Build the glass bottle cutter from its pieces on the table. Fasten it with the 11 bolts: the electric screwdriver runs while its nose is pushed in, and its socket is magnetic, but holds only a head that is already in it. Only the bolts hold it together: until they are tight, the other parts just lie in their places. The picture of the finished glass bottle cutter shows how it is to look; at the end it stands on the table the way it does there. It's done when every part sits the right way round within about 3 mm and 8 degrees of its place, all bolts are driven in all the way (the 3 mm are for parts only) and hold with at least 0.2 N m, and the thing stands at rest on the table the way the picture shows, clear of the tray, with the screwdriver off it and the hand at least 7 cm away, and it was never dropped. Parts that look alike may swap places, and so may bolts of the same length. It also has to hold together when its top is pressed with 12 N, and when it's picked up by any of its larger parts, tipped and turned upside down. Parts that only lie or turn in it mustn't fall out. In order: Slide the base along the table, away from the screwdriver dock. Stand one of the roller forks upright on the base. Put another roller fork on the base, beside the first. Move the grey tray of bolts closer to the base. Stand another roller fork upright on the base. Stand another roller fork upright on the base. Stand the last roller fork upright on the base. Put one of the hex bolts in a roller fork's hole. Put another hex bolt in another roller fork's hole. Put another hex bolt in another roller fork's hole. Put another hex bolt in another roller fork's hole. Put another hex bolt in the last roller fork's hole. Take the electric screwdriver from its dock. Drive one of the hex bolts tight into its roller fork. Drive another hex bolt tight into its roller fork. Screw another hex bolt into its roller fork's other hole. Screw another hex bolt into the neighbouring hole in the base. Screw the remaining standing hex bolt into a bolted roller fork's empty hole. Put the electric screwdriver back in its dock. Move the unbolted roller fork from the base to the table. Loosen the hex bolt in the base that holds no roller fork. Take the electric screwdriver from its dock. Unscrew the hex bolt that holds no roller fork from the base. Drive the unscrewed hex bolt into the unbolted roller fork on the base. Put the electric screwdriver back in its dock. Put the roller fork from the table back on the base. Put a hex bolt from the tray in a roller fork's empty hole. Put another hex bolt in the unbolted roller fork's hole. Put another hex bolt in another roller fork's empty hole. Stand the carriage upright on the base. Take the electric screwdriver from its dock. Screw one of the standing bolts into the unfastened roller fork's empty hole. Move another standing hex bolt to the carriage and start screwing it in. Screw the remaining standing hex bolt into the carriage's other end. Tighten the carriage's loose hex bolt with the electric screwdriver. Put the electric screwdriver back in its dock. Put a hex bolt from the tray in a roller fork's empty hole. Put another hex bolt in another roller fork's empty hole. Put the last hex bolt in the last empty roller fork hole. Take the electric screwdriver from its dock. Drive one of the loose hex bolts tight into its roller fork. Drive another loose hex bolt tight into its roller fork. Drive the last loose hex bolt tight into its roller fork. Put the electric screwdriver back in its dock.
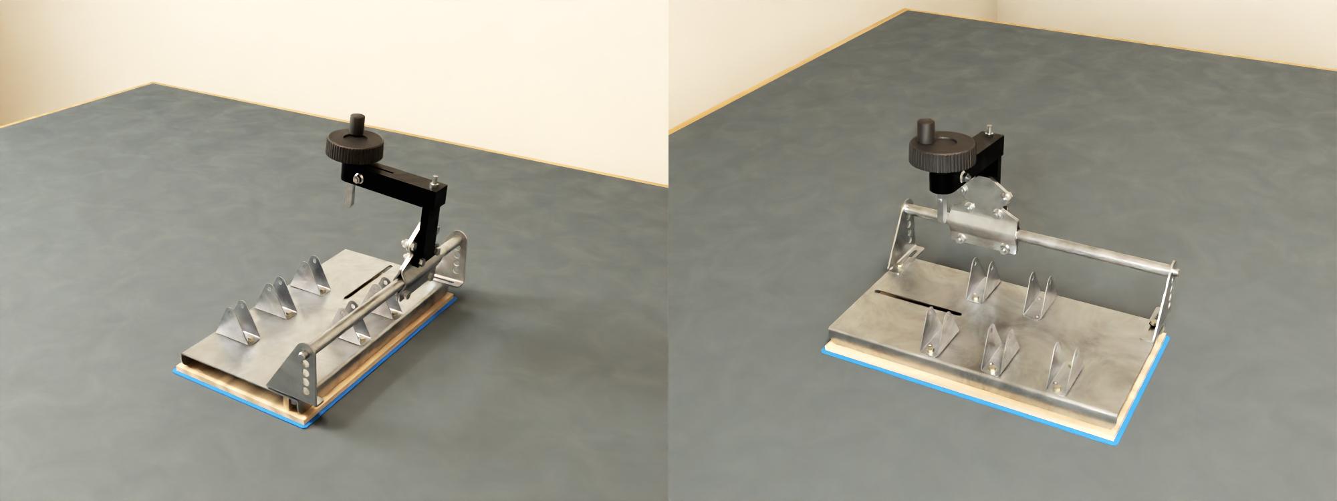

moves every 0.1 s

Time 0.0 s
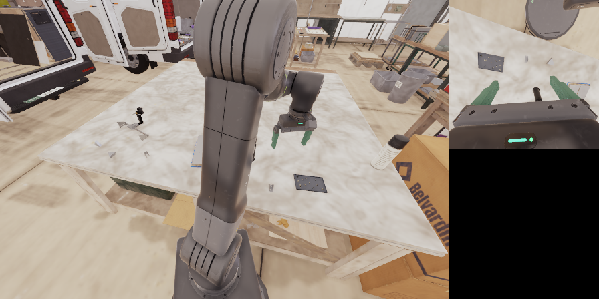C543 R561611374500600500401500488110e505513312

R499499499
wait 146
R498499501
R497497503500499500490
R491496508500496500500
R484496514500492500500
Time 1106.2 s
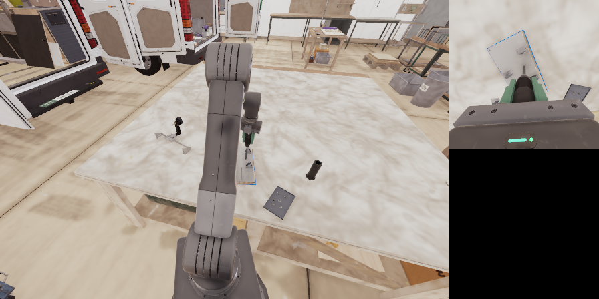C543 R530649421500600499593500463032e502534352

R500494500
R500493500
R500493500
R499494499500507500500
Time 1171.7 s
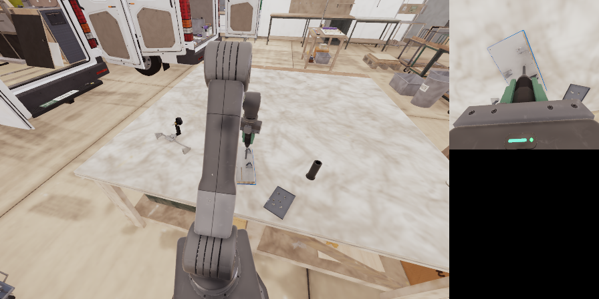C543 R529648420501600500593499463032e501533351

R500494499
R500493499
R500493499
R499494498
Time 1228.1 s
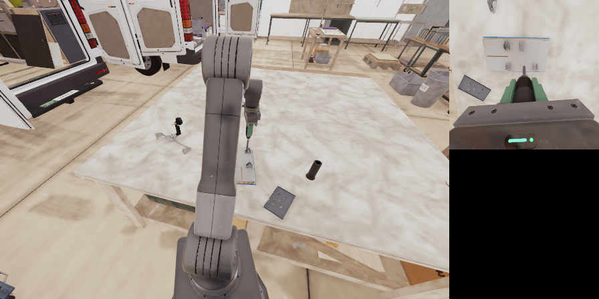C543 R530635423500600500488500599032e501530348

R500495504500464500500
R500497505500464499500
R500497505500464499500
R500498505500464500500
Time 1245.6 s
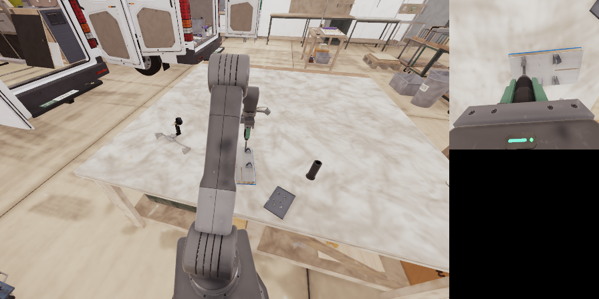C543 R531648435501600499495500400032e502541361

hold
R499499500
R498499500
R497499499
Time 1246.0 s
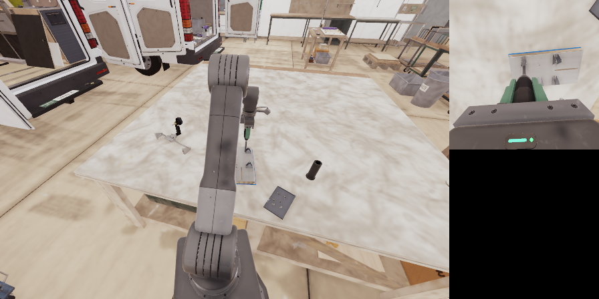C543 R530648435501600499495499400032e502542361

R498500498
R500501498
R501503499
R501504499
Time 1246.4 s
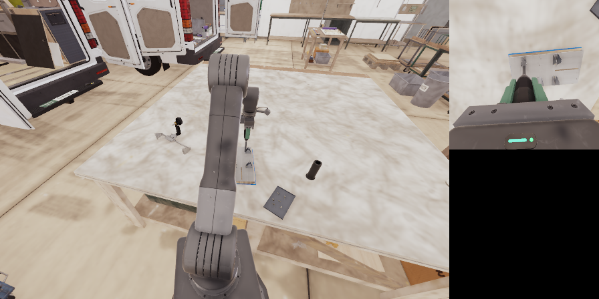C543 R530649435501600499495500400032e502542361

R500504499
R499503499
hold
R499503499
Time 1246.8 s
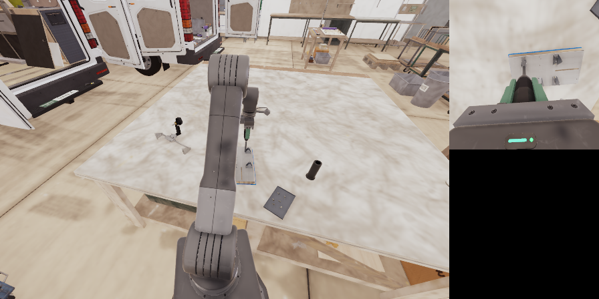C543 R530649435502600499495499400032e502542361

hold
R500503498
hold
hold
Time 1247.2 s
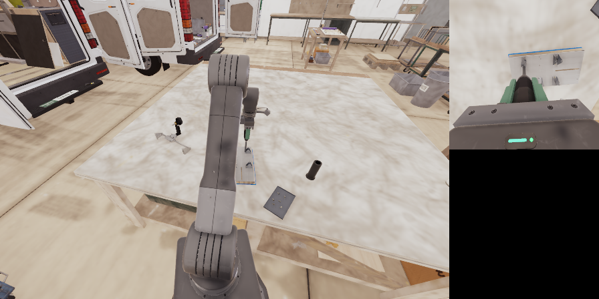C543 R530649435501600500495500400032e502542361

R500501499
R499499499
R499498499
hold
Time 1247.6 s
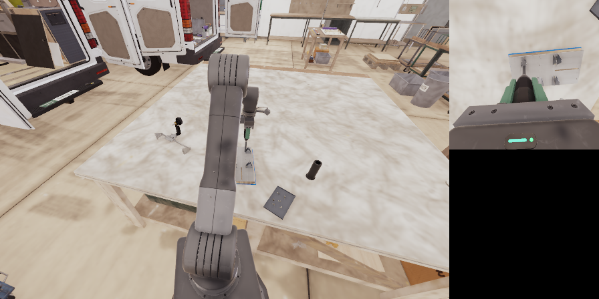C543 R530649435502600499495499400032e502542361

hold
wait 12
R499499499
R499498499
R500497499
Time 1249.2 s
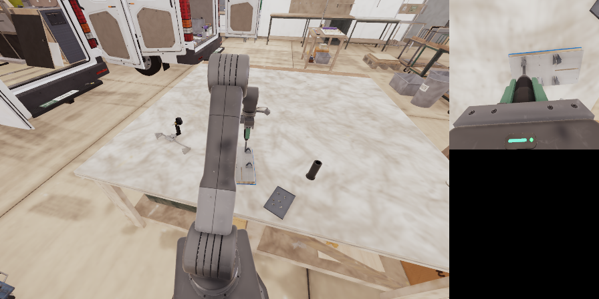C543 R530649435502600499495499400032e502541361

R500496499
hold
hold
hold
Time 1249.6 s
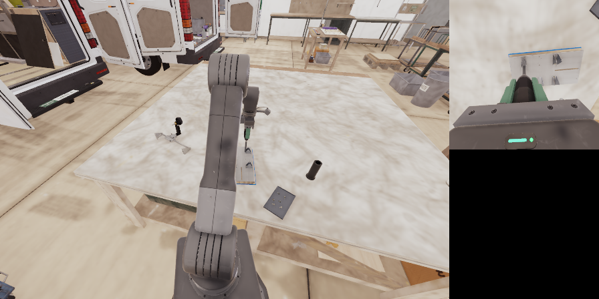C543 R530648435501600499495499400032e502541360

hold
hold
hold
hold
R499499499
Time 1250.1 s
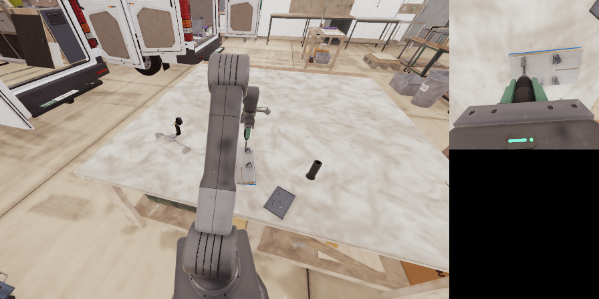C543 R530648435501600499495500400032e502541360

R499499498
R498499497
R499499497
R501499498
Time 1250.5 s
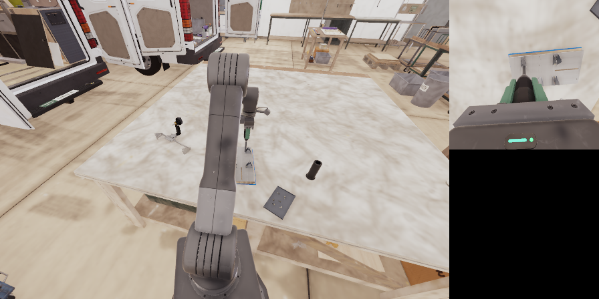C543 R530649434502600500495500400032e502541360

hold
R501498501
hold
R498498501
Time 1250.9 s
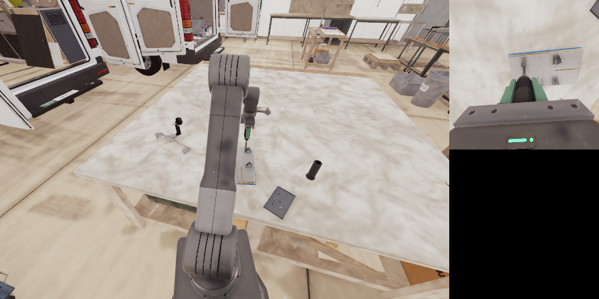C543 R531649435501600499495499400032e502542361

hold
R498498499
R499499498
R501500498
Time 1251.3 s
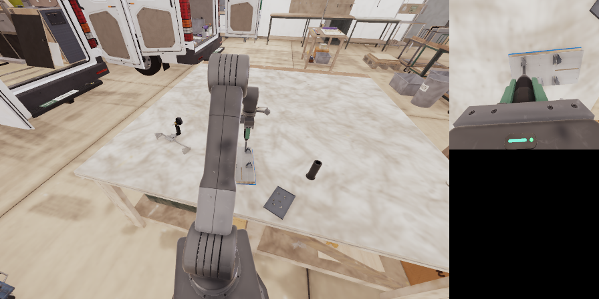C543 R530649435501600499495499400032e502541361

R501502499
R500503499
R499503499
R498503499
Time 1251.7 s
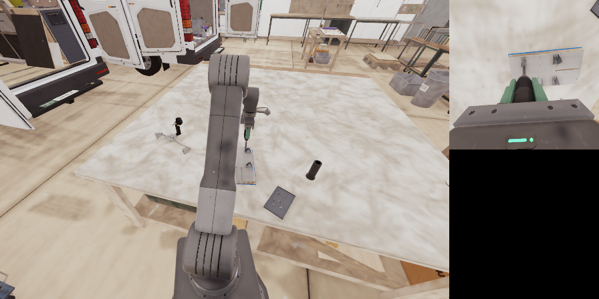C543 R531649435501600499495499400032e502542361

hold
hold
hold
hold
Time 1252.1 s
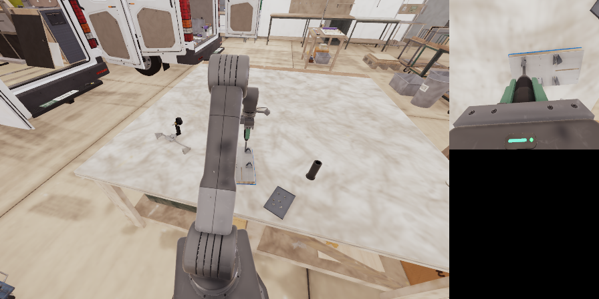C543 R530649435502600499495499400032e502542361

hold
hold
R499501498
R499499498
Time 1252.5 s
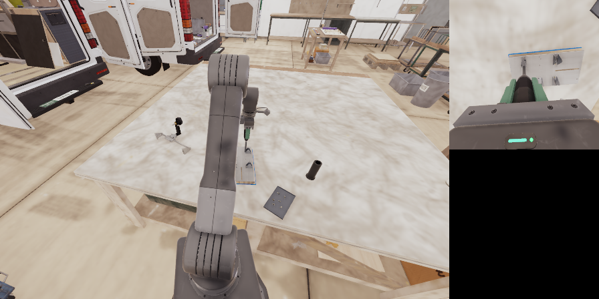C543 R530649435502600499495500400032e502542361

R499498498
hold
hold
hold
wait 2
